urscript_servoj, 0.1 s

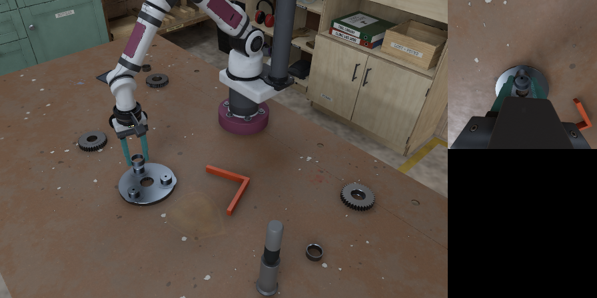R joints 1 39 104 -11 43 93, 404 -4 56, 0 0 -100, -96 26 0, 37. Camera 737 746 758, -50 -57 -65, -75 66 0
servoj([0.0110, 0.6798, 1.8131, -0.1947, 0.7577, 1.6284])
rq_move(137)

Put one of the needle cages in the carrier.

servoj([0.0089, 0.6934, 1.8099, -0.1911, 0.7456, 1.6338])
rq_move(254)
